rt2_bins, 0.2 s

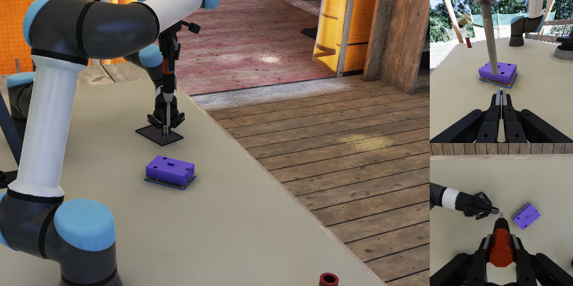R 446 147 320, 1 1 -100, -1 -100 -1, 32. L 451 183 77, -33 -90 -29, -93 36 -7, 1. Camera -117 -1371 876, 39 80 -45, 91 -41 4

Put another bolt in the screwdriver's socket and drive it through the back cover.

0 128 128 128 128 128 128 187 126 123 128 128 142 131 255
